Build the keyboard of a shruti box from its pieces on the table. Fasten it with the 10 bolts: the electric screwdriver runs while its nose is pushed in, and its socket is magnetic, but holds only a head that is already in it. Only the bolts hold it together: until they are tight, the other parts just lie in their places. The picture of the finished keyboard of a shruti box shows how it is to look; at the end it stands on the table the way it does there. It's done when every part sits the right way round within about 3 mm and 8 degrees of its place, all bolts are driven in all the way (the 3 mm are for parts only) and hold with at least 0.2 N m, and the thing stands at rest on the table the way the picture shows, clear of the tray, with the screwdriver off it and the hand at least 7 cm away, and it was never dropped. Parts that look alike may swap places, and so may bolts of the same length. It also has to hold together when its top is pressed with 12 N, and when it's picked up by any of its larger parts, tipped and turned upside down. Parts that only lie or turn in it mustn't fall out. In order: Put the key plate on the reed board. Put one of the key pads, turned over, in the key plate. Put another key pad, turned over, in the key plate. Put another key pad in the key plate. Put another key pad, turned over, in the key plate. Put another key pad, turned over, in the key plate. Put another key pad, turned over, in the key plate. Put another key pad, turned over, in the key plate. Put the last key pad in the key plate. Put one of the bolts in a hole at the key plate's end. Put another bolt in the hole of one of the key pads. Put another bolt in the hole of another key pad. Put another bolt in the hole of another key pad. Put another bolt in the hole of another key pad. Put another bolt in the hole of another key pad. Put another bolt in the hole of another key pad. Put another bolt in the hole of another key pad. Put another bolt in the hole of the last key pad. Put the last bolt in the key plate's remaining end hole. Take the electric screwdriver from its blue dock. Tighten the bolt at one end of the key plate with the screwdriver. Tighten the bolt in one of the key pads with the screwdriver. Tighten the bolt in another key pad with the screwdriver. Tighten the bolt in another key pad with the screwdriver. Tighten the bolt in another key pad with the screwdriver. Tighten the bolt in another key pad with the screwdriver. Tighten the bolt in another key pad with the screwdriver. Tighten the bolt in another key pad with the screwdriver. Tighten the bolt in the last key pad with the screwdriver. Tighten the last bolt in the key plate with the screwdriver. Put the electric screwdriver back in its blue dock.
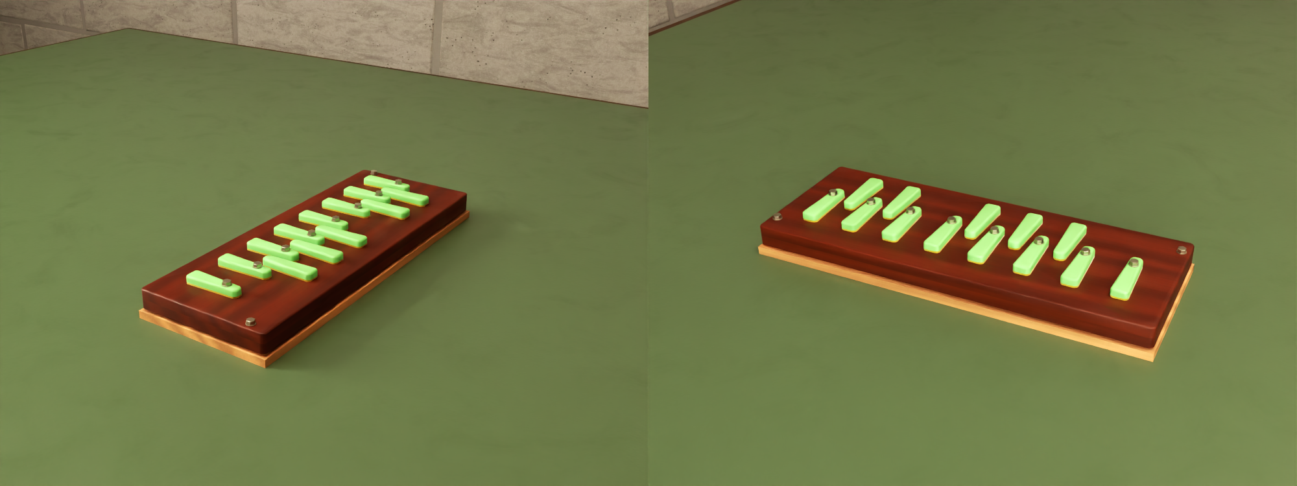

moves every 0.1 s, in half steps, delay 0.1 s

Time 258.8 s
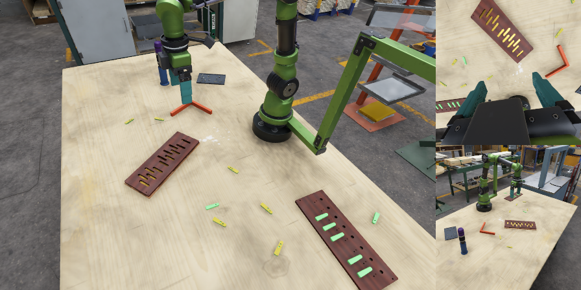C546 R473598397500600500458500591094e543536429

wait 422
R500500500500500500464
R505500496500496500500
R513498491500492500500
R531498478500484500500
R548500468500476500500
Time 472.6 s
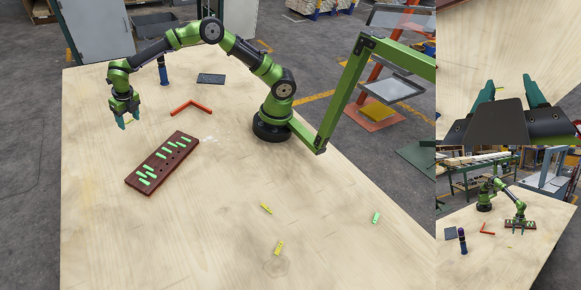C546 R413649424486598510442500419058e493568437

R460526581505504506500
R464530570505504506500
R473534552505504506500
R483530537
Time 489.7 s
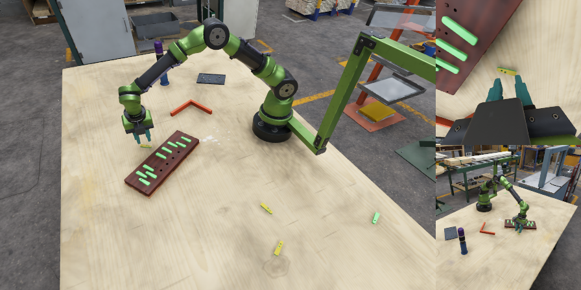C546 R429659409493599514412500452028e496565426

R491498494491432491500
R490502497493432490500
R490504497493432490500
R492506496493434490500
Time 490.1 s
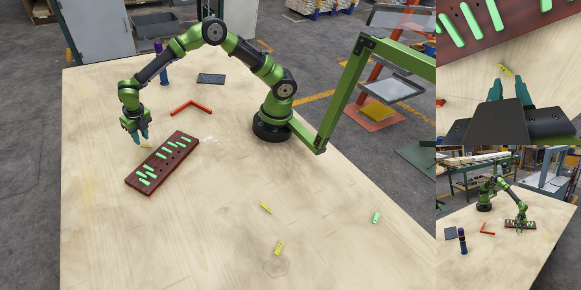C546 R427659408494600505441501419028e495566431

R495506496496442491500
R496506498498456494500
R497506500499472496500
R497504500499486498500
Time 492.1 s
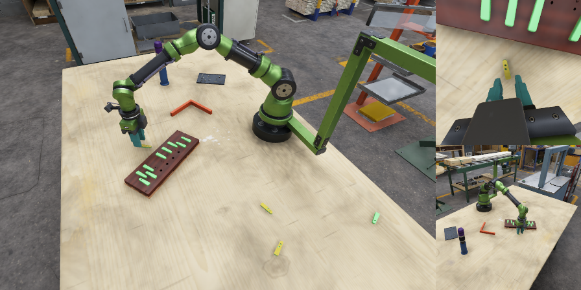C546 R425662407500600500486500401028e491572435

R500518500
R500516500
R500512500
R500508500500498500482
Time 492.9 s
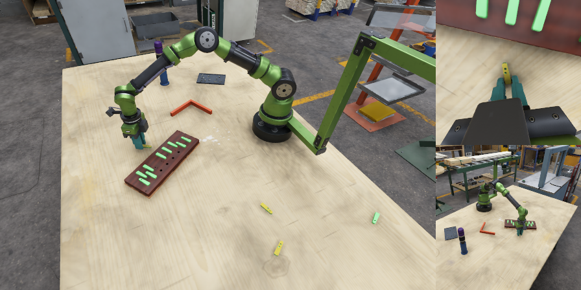C546 R425666407500600500486500401012e490574435

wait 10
R500498500
R501494502501502502500
R500482503502506506500
R499470508502510513500
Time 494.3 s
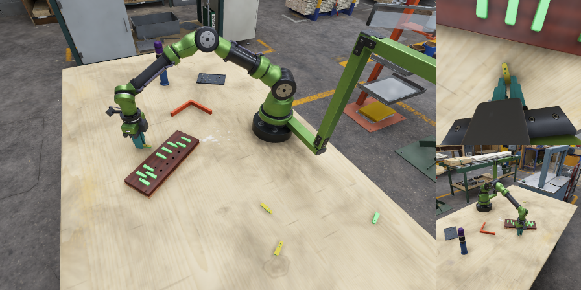C546 R425665408500600500485500401012e490573435

R499460516505520524500
R500456524510530535500
R501458529515536541500
R500464537520540545500
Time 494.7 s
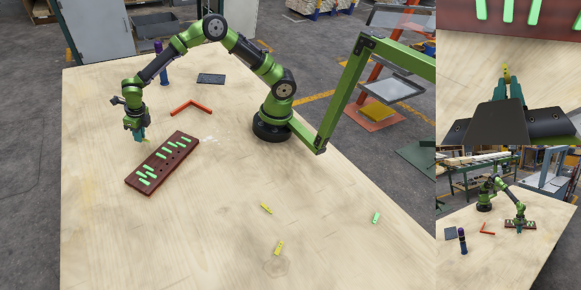C546 R425658411483598506472501404012e497563434

R500474542523542545500
R502482543524542544500
R503488545527540540500
R500492544530540538500e514518411
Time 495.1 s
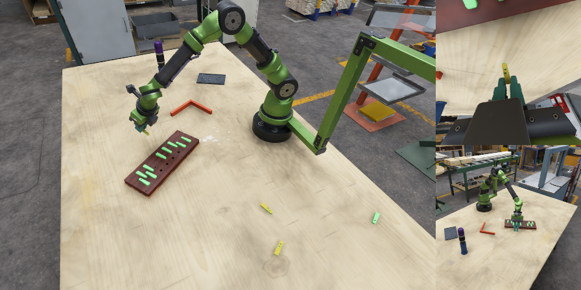C546 R425652419458586529445501417012e507554422

R501498546536542536500
R502500543537542535500
R502504543541542532500
R501508539544542530500
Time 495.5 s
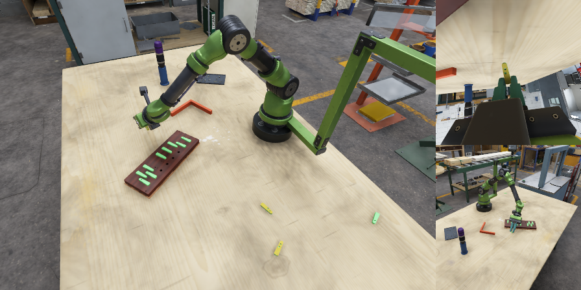C546 R426651430452559565420501440012e507565399

R501514532540538525500
R502514526533532518500
R503512518523522511500
R501508509515512507500
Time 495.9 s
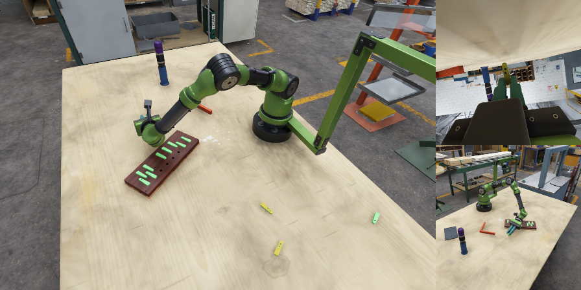C546 R426653437465531588407501463012e502583389

R500506503508506504500
hold
hold
hold
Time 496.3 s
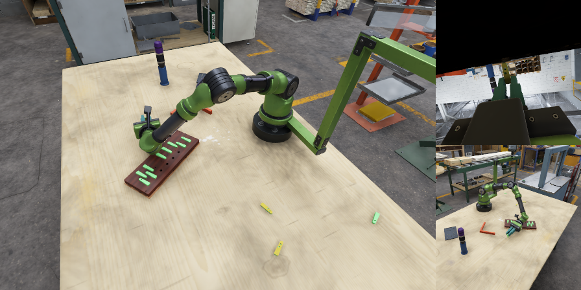C546 R426655437468526591406500467012e501586388

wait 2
R500504500
R500508500
R500512500
R502510496499500498500
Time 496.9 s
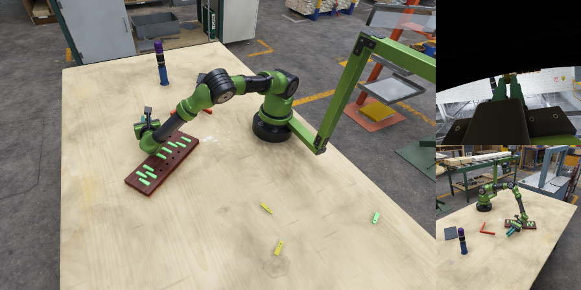C546 R426656437468526591406500467012e501587388

R504504492496500498500
R505504486488500497500
R507504485477500492500
R507506485466500487500
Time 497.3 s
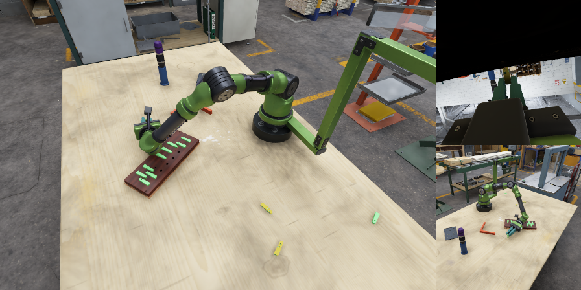C546 R427656435469534589406500467012e501583390

R505506486462500485500
R505506486459500485500
R507506485459500485500
R505506486461500487500
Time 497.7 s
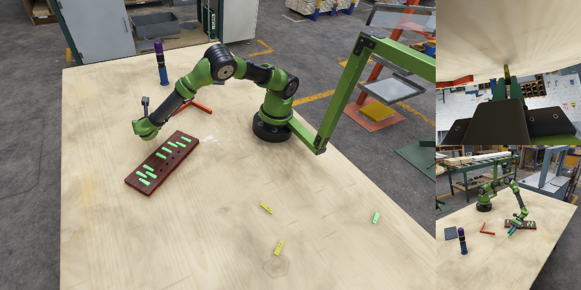C546 R428657432474561575406500467012e501571400

R505506486461500487500
R506506488461500487500
R505508486461500487500
R503510488462500485500
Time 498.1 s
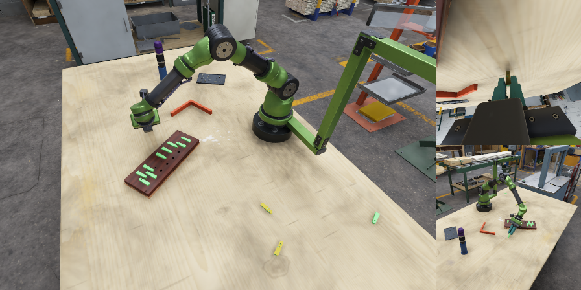C546 R429658429480579557406500466012e501566409

R503512488462500485500
R505514489461500487500
R505516489461500487500
R503516490461500487500
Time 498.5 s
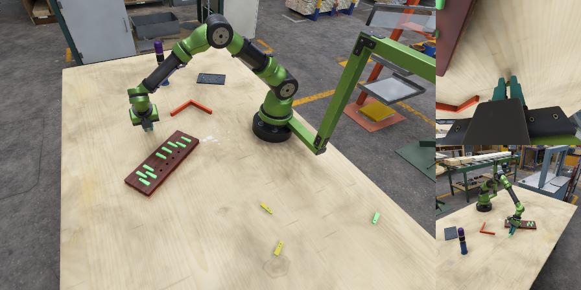C546 R430661426490595529406500466012e499562424

R503518493462500485500
R503518493466500487500
R503518493470500489500
R502514496480500492500
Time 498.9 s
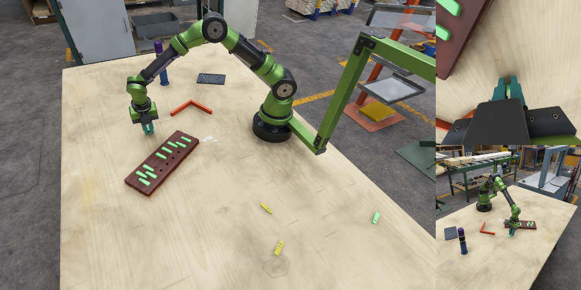C546 R430664424498600507406500466012e496564433

R502512499490500497500
R502510499497500500509
hold
hold
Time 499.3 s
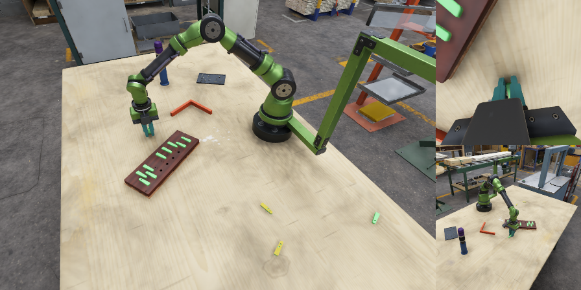C546 R431666424500600500406500466012e495566437

hold
hold
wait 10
R500500500500502500500
R498500501500504500488
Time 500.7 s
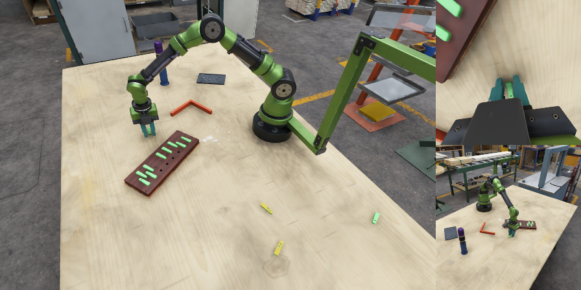C546 R431666424500600500406500466021e495566437

hold
R500500500
hold
hold
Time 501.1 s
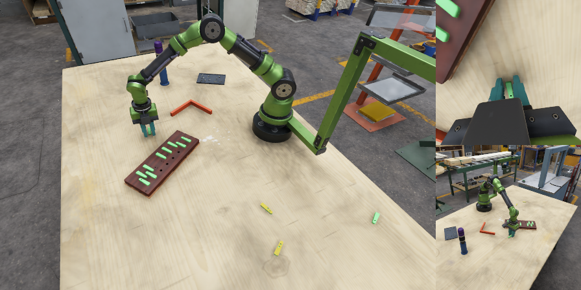C546 R430666424500600500405500468015e495566437

hold
hold
R500500500500500500497
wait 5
R500498500
R500496500
R502490499
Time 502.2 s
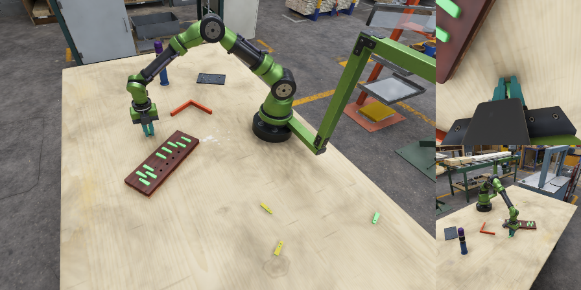C546 R430666424500600500405500468011e495566437

R507478493500494500500
R517464485500488500500
R528454474500480500500
R543452461500472500500
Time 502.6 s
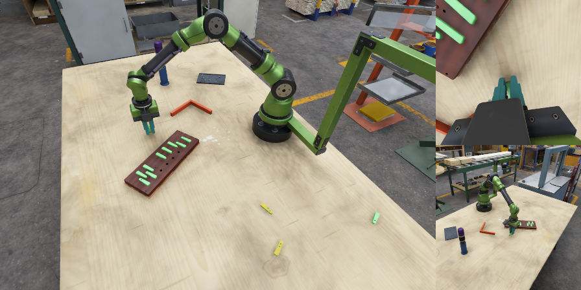C546 R433660422500600500407500462011e497563437

R558460448500464497500
R569470438500460497500
R575484436500458500500
R576496435500458500500
